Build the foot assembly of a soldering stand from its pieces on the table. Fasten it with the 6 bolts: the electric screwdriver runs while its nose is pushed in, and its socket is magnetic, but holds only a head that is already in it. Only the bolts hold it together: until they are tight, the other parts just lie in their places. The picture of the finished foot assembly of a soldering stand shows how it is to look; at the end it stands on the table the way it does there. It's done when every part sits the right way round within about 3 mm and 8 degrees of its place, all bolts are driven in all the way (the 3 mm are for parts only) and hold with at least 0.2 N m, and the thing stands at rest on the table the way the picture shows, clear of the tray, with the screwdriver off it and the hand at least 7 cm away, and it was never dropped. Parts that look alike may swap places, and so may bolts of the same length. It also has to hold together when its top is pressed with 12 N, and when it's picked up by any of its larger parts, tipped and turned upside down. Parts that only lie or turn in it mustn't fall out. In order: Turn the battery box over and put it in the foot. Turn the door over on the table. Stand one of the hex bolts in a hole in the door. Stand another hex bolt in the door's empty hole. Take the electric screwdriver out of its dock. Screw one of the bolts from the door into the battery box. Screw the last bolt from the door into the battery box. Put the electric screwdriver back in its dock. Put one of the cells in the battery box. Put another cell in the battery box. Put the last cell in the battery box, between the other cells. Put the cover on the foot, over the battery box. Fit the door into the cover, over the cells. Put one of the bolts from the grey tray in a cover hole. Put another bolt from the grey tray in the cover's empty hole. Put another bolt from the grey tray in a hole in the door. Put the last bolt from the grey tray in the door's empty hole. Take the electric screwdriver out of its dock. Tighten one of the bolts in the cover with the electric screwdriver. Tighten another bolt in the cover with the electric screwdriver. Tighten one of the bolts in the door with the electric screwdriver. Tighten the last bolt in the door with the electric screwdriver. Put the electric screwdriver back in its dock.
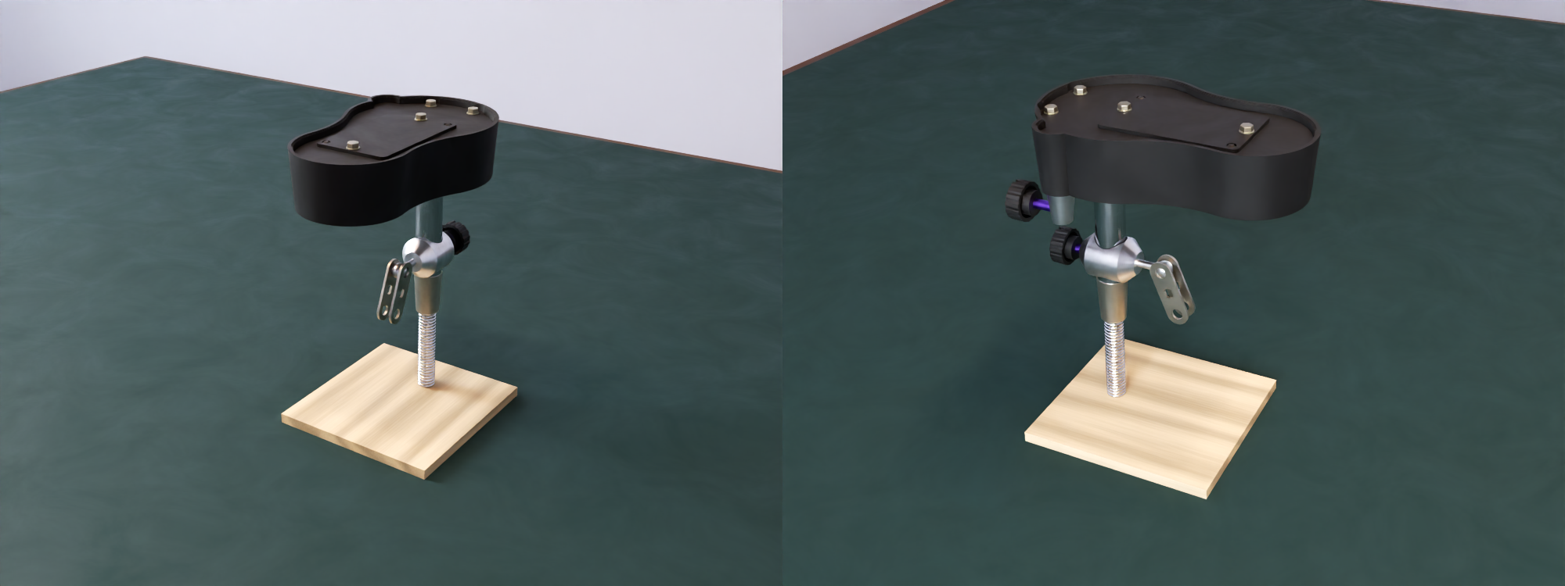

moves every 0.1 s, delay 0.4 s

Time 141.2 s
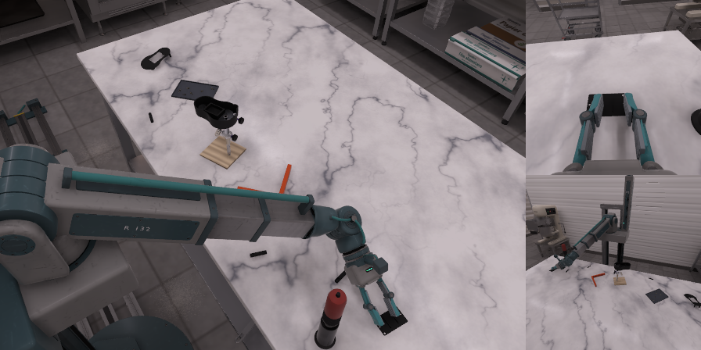C550 R566735347542552425413501451033e520695386

hold
hold
hold
R500500500500500500485
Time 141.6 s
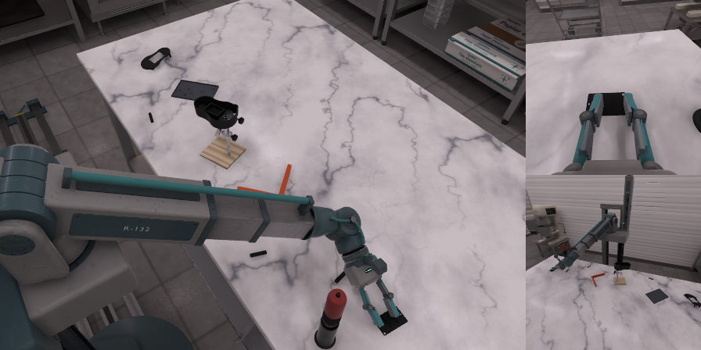C550 R566735347542551425413501451033e520695386

hold
hold
hold
hold
hold
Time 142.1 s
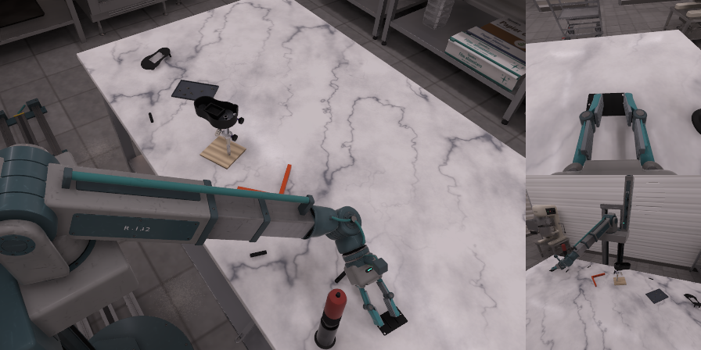C550 R566735347542552425413501451032e520695386

hold
hold
hold
hold
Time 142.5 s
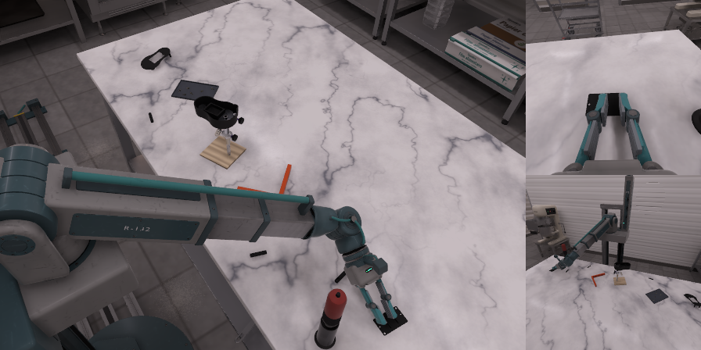C550 R566735347542552425413501451018e520695386

hold
hold
hold
R500500500500500500515
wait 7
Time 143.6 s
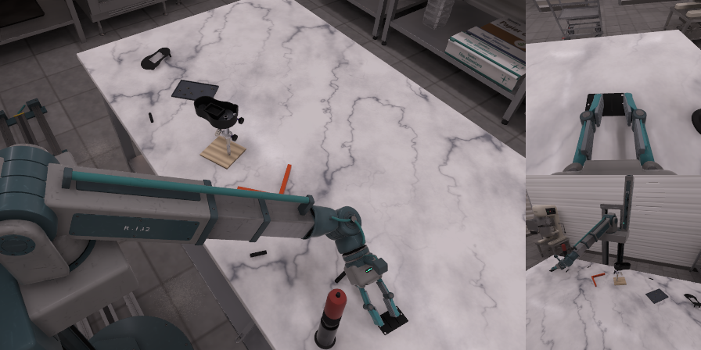C550 R566735347542552425413501451032e520695386

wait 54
R500499500
R500498501
R502496501
R505496502
R507498504
R509499505500501500500
R507501504
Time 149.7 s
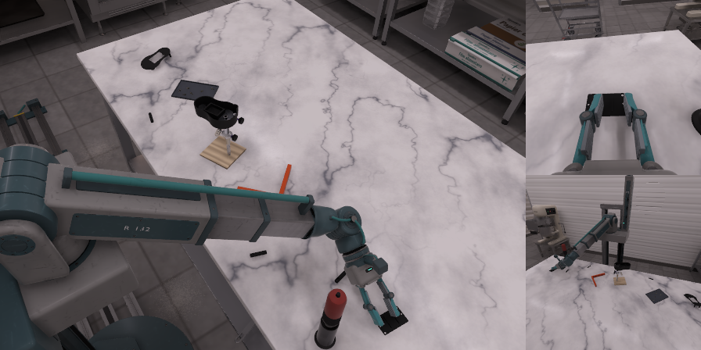C550 R566735348542552425413501451033e520694386

R506501503
R503501501
hold
hold
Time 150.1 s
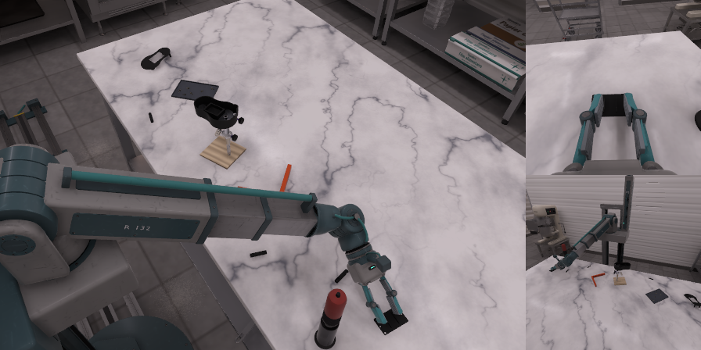C550 R569734349542552425412501452033e522694387

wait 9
R500500501
R499500503
R498501504
R498501504
R498501504
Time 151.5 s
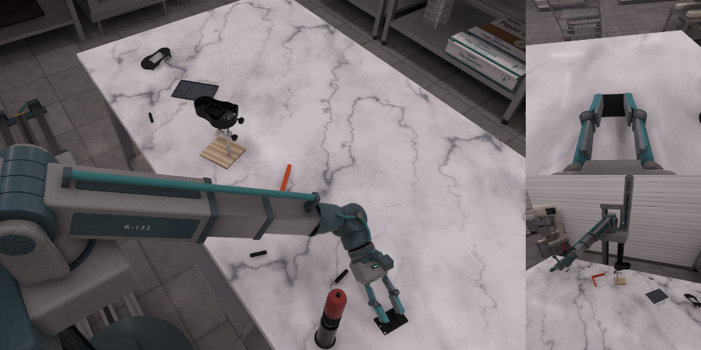C550 R569734349541552425412501452033e523694387

R498500504
hold
R499500502
hold
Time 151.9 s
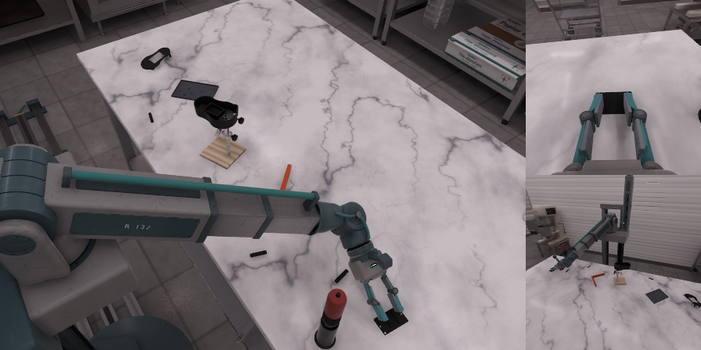C550 R569735350542552425412501452033e523694389

hold
hold
hold
hold
hold
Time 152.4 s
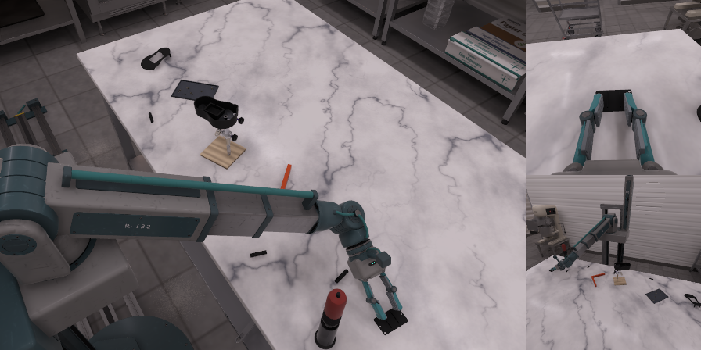C550 R568735351541552425412501452033e522694389

R500502500
R500504500
R500507500
R500508500
R500508500
hold
R500500500
hold
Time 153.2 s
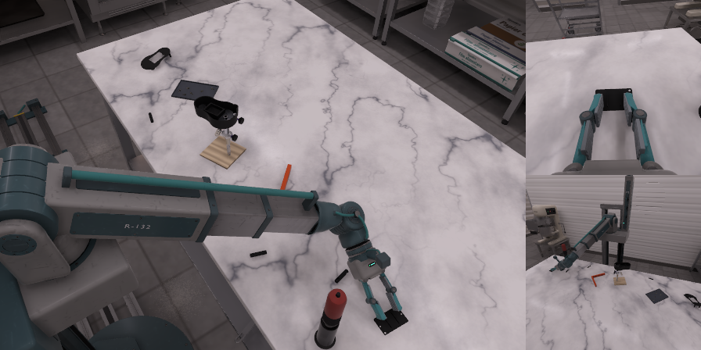C550 R568736351541552425412501452033e522696389

hold
hold
hold
hold
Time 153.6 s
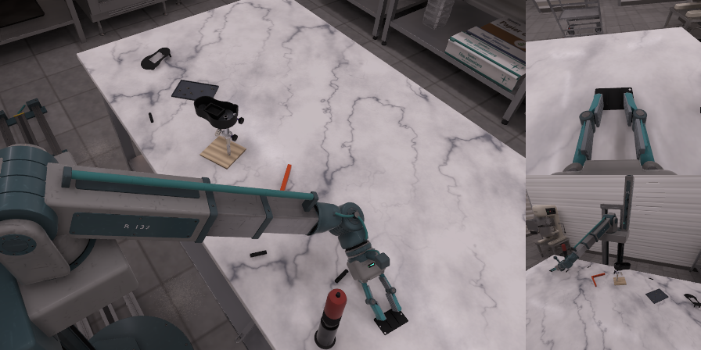C550 R568736351542551425412501452033e522696389

R500500500500500500490
R500500500500500500490
R500500500500500500485
hold
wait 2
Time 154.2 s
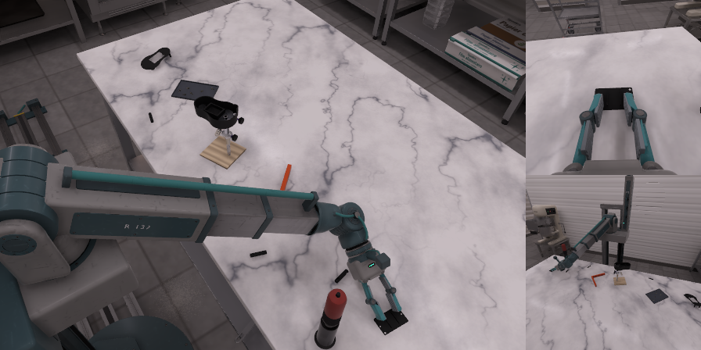C550 R568736351541552425412501452032e523696389

R500500500500500500492
hold
R500500500500500500504
hold
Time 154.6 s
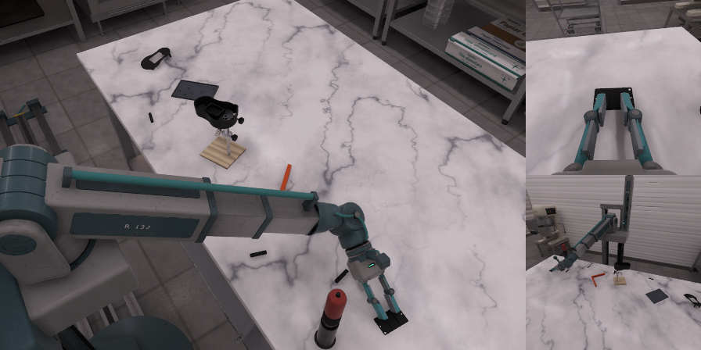C550 R568736351541552425412501452023e522696389

hold
hold
hold
hold
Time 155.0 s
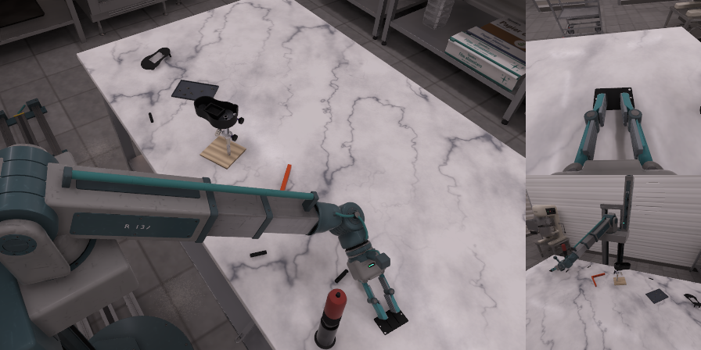C550 R568736351541552425412501452022e522696389

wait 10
R500499500
R501498500502501501500
R502495500506503503500
R503491500512507505500
R506487501520512507500
R509485502527518509500
R513485504532525508500
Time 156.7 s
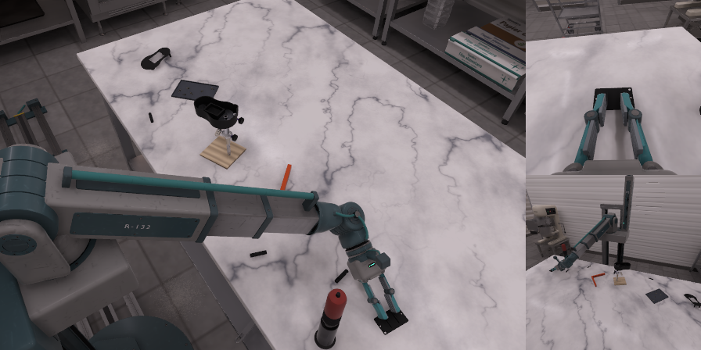C550 R569736351540553426412501453022e523695389

R516487506534530507500
R518489508534535505500
R519490509533538502500
R519492510531540499500
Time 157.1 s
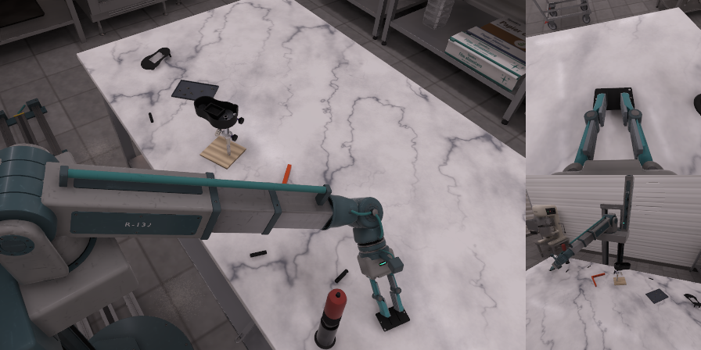C550 R571732351524573436405503468022e533682385

R519493511529542496500
R519495510527543493500
R518496510526543491500
R518497509524543488500
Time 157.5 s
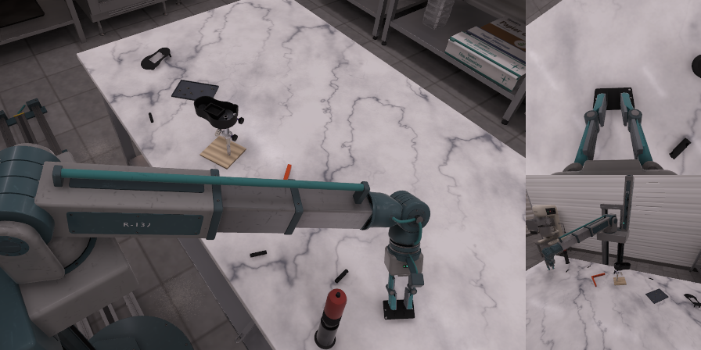C550 R577729355500593464401505513022e551670375

R517499509523543485500
R516501509521544482500
R516502509519544479500
R515503509517543476500
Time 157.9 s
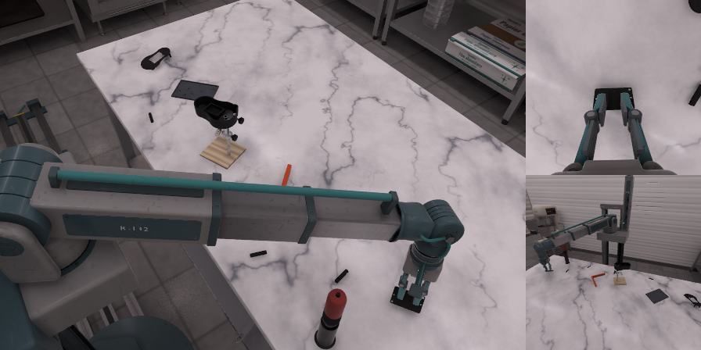C550 R582728357498599488415505552022e559665364

R514504509514542474500
R512506508512539470500
R510508508511537467500
R507509507509531465500
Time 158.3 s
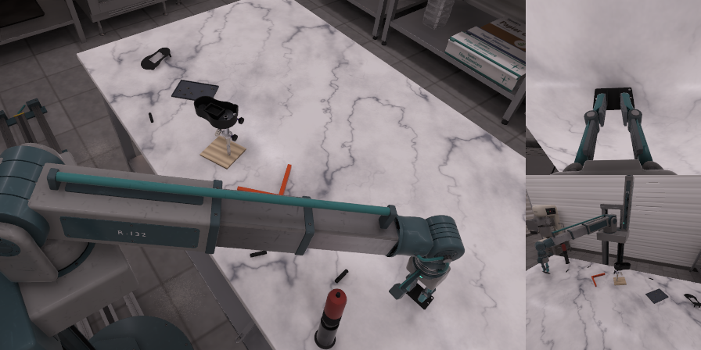C550 R587728360517598505448504586022e553666357

R504509507507524466500
R501508506504516472500
R500507505503510478500
hold
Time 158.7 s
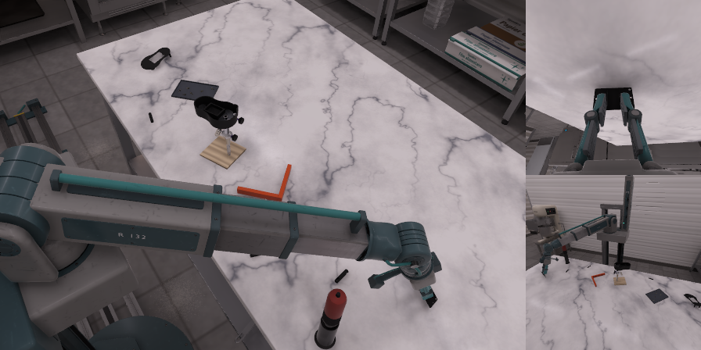C550 R591730362549587503488503599022e539673360

hold
R501504503500500498500
hold
hold
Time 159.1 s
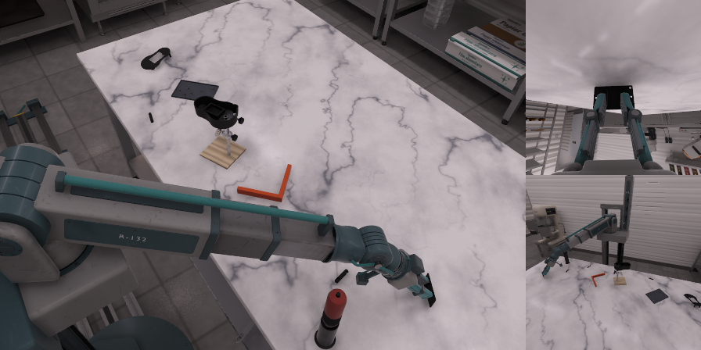C550 R591731363570571497504500600022e527682364

hold
hold
hold
hold
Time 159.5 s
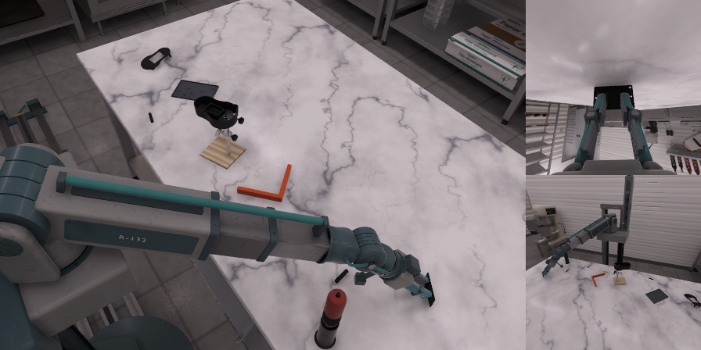C550 R591732363572569496505500600022e526682364

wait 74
R500503500499500500500
R500504500499500497500
R499504500499500495500
R499504500499500495500
hold
hold
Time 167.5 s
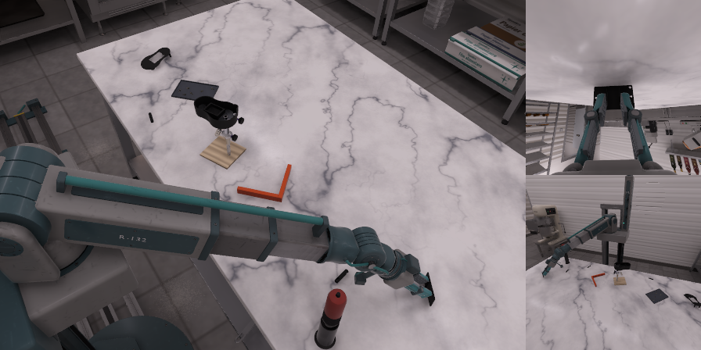C550 R591732364573569497505500600022e525683364

hold
hold
hold
R501503500499499501515
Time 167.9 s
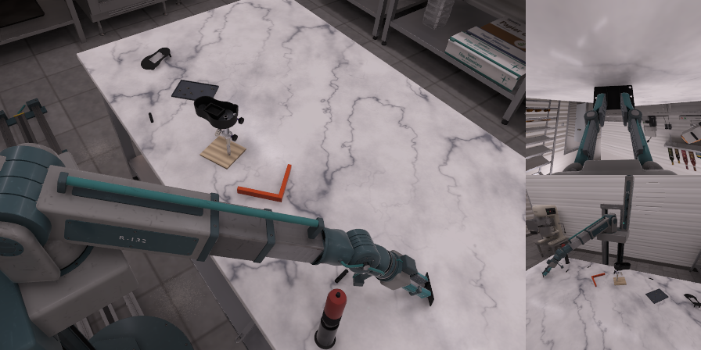C550 R590732364576564496505500600022e523685364

R501503500499499501505
hold
hold
hold
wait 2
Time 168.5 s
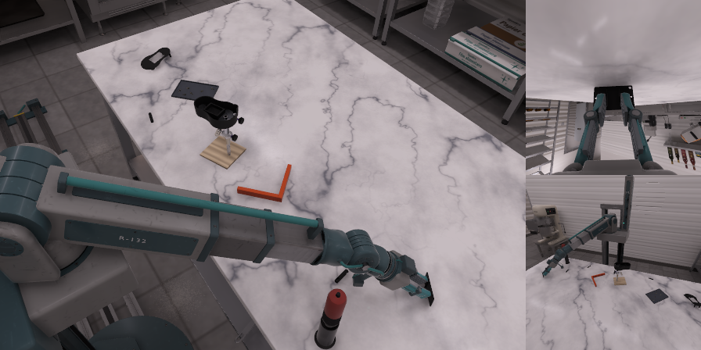C550 R591732364576565496505500600027e523685364

hold
hold
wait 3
R499500500500500501500
R497500500500500505500
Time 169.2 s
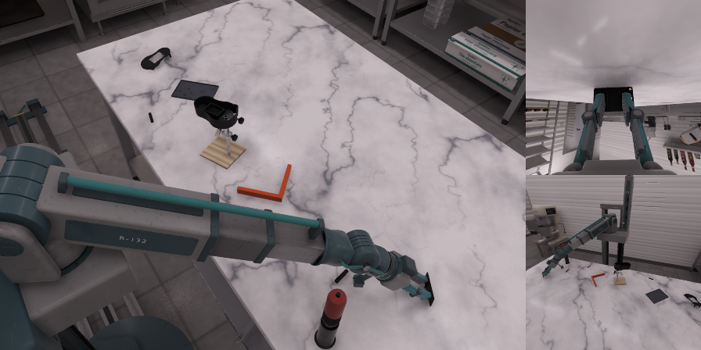C550 R591733364576565496504501600027e524685364

R495500500500500510500
R491501500501500517500
R489502501501500523500
R487503501501500527500
R486504501501500529500
R487505500501500530500
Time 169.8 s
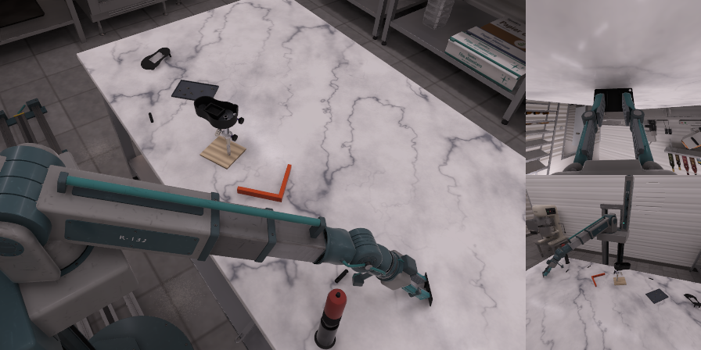C550 R589733364570571496504501600027e525682364

R487506500501500529500
R488506500500500527500
R488506500500500524500
R490503500500500519500
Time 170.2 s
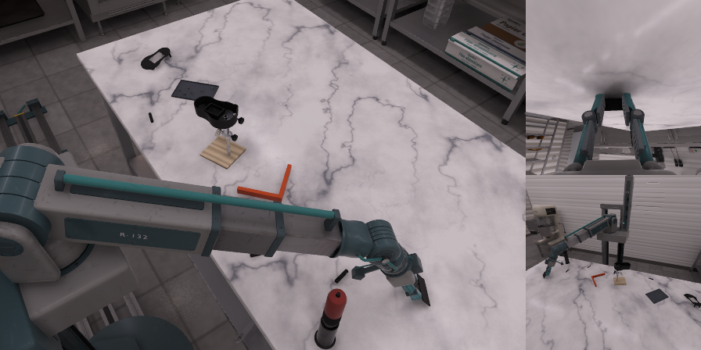C550 R585734364547588497504501600027e534676364

R492501500500500514500
hold
R497500501500500505500
hold
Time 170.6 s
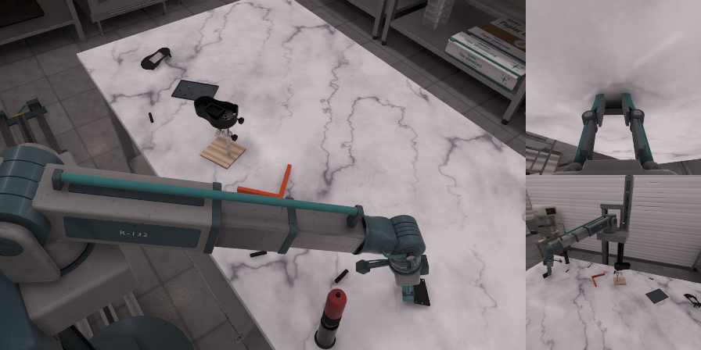C550 R581736364521598498504502600027e544673364

hold
hold
hold
hold
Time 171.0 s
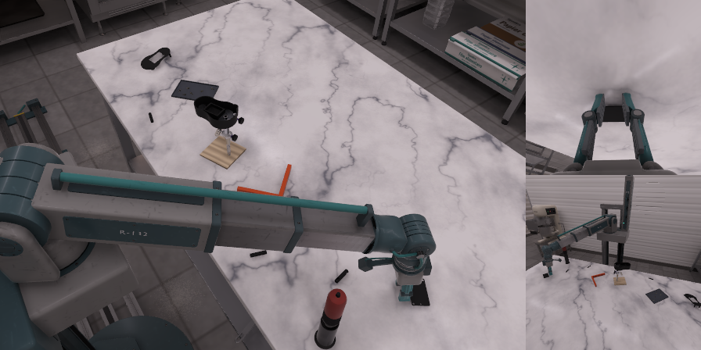C550 R580736364515599498504502600027e547673364

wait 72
R500499500
R500497500
R500494500
R500491501
R498489504500499500500
R496488510
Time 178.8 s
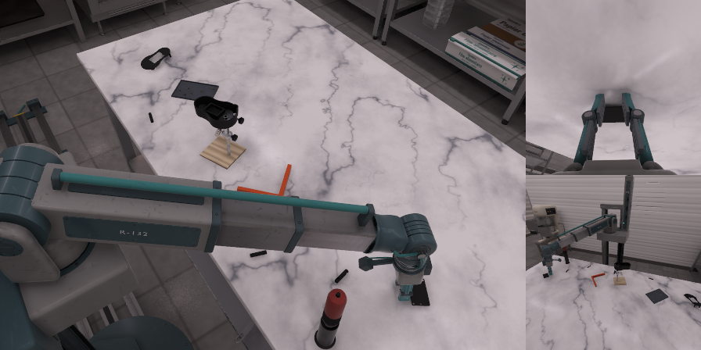C550 R580736364515599498504502600027e547672364

R491489521500497500500
R487491533500496500503
R480495546501494501503
R476497557501492501497
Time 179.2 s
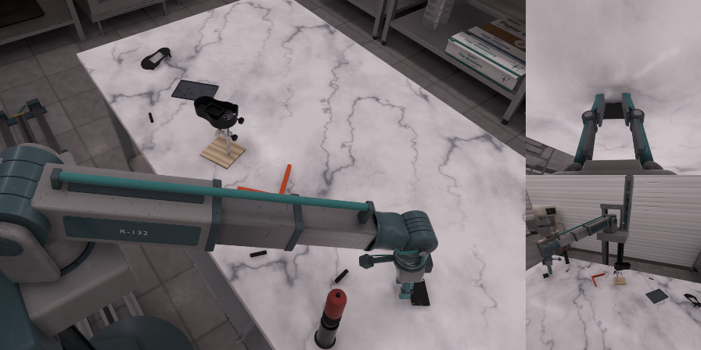C550 R579733365515599498503502600027e547670365

R472498563501491501500
R471499566500491501494
R470498567500491501500
R470499567500490502500
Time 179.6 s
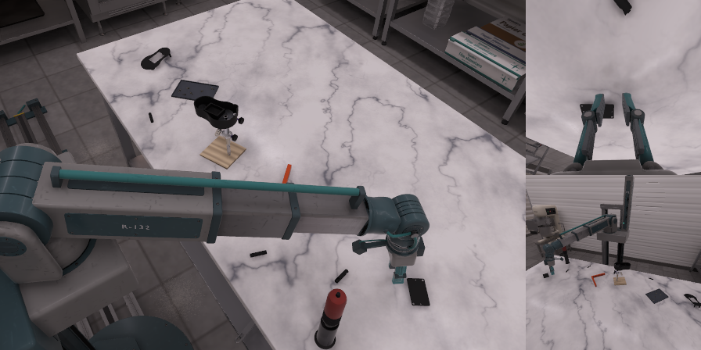C550 R574731377515599499498501600030e542668375

R471499568501490502500
R471500567501490502500
R471500567501490501503
R470500566501490501496
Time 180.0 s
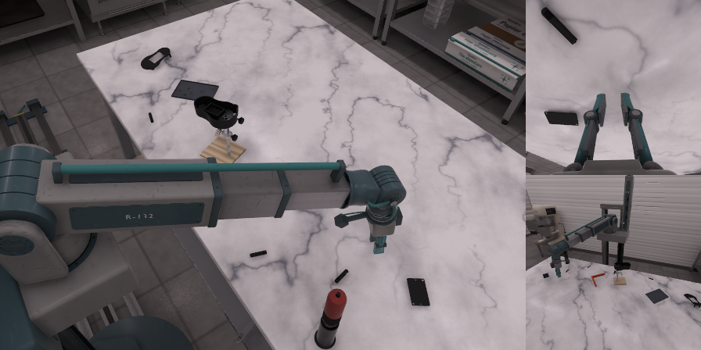C550 R566730397514599500488502599024e535667391

R470500566500490501500
R470500567500490502493
R470499568500490502500
R470498569500490502500
